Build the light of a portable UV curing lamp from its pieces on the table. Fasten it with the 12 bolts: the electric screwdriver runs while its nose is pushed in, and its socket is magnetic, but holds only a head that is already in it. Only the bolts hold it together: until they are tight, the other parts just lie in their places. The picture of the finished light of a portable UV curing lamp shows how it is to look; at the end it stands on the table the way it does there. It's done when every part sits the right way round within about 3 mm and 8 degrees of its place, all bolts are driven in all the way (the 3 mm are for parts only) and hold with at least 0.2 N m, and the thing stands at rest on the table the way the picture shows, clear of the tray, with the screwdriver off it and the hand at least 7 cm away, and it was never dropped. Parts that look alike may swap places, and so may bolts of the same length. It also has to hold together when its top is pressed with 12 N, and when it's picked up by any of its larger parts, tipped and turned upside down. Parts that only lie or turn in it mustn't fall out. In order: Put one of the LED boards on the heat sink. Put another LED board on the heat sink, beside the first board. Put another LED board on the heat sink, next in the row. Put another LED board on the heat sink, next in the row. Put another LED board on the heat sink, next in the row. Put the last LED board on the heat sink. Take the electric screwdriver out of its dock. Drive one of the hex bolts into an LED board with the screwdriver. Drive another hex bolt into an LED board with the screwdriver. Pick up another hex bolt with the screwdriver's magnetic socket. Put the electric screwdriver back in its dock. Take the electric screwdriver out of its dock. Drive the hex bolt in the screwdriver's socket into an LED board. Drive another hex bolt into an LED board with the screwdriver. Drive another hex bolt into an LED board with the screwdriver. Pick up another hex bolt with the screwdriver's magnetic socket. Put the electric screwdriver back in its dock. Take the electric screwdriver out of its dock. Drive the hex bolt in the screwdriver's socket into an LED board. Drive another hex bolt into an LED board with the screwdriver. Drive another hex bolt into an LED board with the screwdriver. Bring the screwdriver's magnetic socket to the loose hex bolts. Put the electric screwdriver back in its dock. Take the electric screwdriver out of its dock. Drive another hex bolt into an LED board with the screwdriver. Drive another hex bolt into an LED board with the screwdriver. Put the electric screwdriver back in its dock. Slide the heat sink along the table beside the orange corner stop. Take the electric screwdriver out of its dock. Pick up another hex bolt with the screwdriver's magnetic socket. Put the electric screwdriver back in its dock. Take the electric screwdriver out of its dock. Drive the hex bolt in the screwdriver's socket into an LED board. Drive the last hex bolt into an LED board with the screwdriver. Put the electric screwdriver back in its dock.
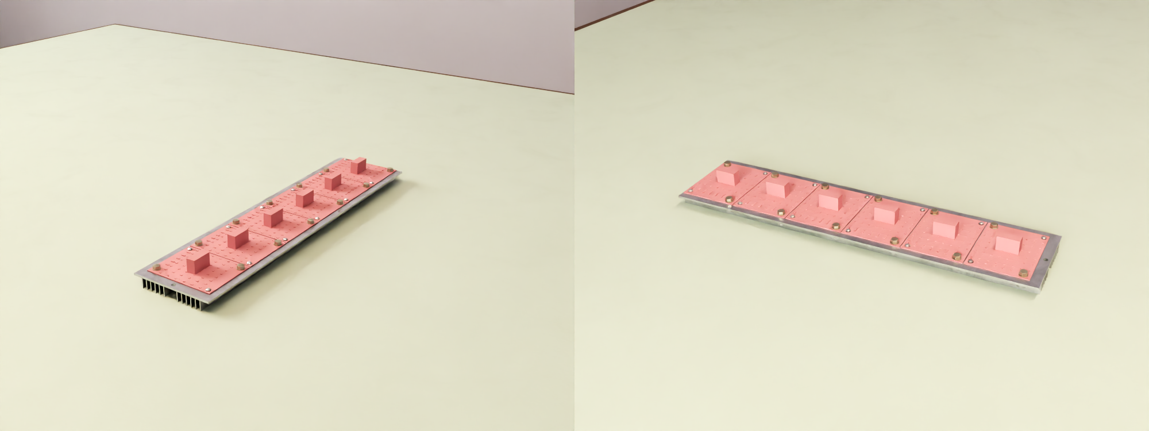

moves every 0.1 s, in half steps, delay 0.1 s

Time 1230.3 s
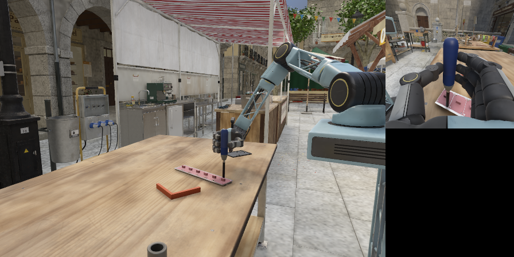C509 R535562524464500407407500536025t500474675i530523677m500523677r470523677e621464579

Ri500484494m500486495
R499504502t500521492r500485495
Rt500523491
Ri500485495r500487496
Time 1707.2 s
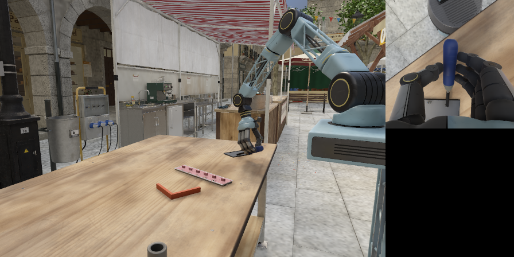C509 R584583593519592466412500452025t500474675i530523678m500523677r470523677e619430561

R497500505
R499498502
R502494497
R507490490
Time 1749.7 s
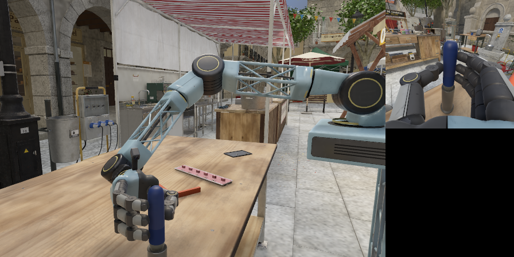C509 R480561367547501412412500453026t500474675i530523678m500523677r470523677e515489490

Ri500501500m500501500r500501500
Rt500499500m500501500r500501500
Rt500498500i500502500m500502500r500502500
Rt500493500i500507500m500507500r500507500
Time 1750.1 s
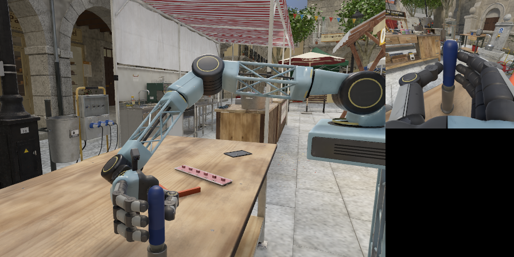C509 R480561367547501412412500453030t500472676i530525678m500525678r470525678e515489490

Rt500492500i500508500m500507500r500507500
Rt500495500i500506500
hold
hold
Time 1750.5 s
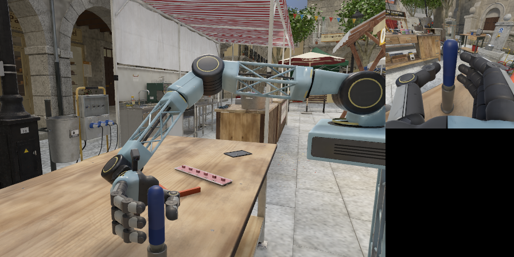C509 R480562367547501412412500453043t500465676i530532678m500531678r470531678e515489490

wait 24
R501502498
R504504498
R504506498498500499500
R501504498
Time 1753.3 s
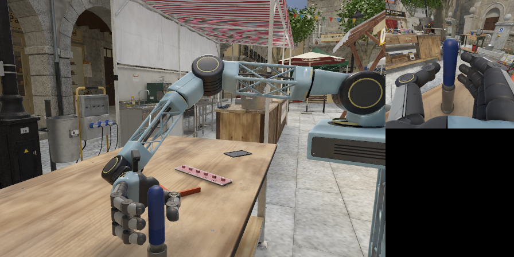C509 R481562367547501412412500453044t500465676i530533678m500532678r470532678e515490490

R501502498
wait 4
R500500500
hold
hold
hold
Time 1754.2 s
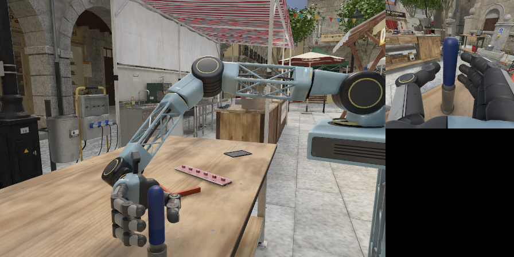C509 R481563366547500412412501453044t500465676i530533678m500532678r470532678e514491490

R499500502
hold
Rt500504500i500496500m500497500r500497500
Rt500507500i500493500m500493500r500493500
Rt500510500i500489500m500490500r500490500
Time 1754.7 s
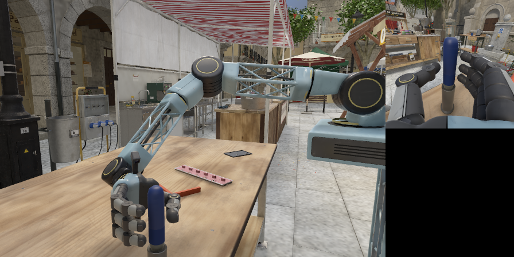C509 R481563367547500412412501453041t500467676i530531678m500531678r470531678e514491490

Rt500512500i500488500m500488500r500489500
Rt500504499i500498499m500499500r500499500
Rt500512496i500496498m500496498r500496498
Rt500521491i500491496m500491496r500491496
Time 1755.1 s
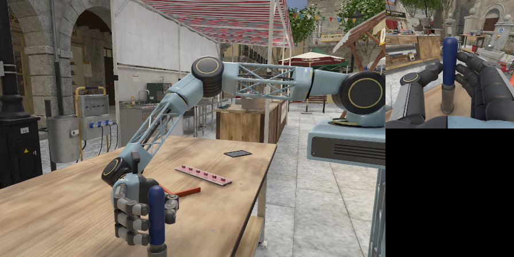C509 R481563367547500412412501453028t500473676i530524678m500524678r470525678e514491490

Rt500525489i500487496m500487496r500487496
Ri500487496m500488496r500488496
Rt500525490i500485496m500486496r500487496
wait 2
Ri500486495r500487496
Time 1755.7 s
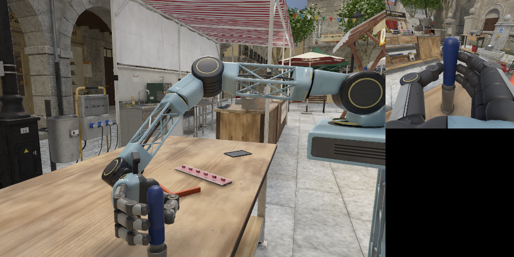C509 R481563367547500412412501453025t500475675i530524678m500524678r470524677e514491490

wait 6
R499496502
R501490503
R501472503
R499452504
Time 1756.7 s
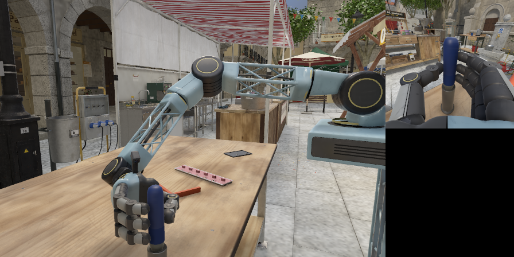C509 R481562367547500412412501453025t500475675i530523678m500524678r470524678e515490490

R502434504
R504424501
R504422498
R502428497
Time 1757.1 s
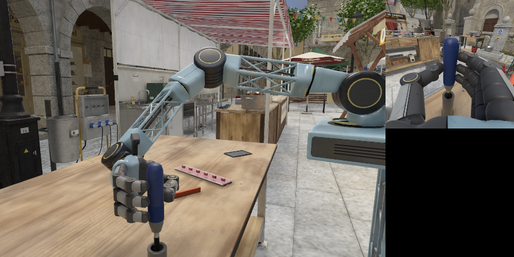C509 R481550367547500412412501453025t500475675i530523678m500524678r470524677e517481492

R501434498e512454500
R502444501
R500464500
R497482501
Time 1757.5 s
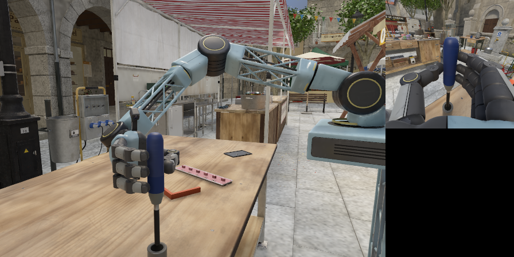C509 R481536367547501412412500453025t500475675i530523678m500524678r470524677e519471493

hold
R500496500
hold
hold
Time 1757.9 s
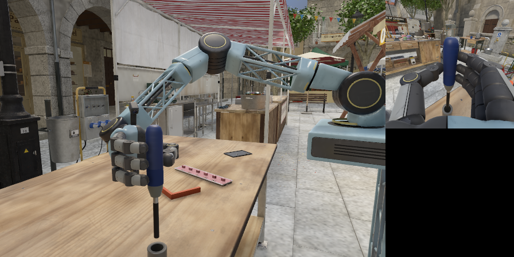C509 R481534367547500412412501453025t500475675i530523678m500524678r470524677e520470493

hold
hold
hold
hold
hold
hold
hold
hold
hold
hold
hold
hold
Rt500524490m500486495
hold
hold
hold
hold
hold
hold
hold
hold
hold
hold
hold
hold
hold
hold
hold
hold
hold
hold
hold
hold
hold
hold
hold
hold
hold
hold
hold
hold
hold
hold
hold
hold
hold
hold
hold
hold
hold
hold
hold
hold
hold
Rr500486495
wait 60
R501498503
R499500504
R496500514502502501500
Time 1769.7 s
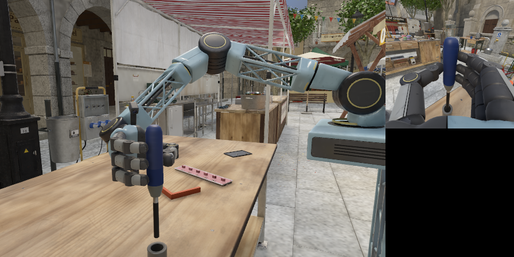C509 R481534367547500412412501453025t500475675i530523678m500523678r470523677e520470493

R491498528505506503500
R490496548509510504500
R492496567511512505500
R495500580513516506500
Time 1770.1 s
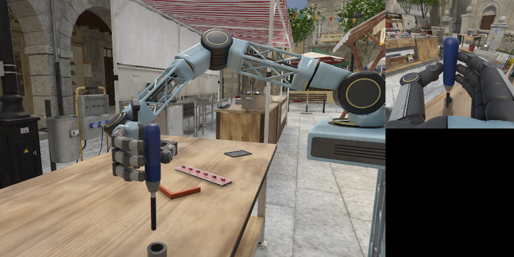C509 R479534375542506410409501458025t500475675i530523678m500523678r470523677e522466497

R499504588516518505500
R500508591517518507500t500524491
R498512590517518507500e549440542
R497514592518518505500
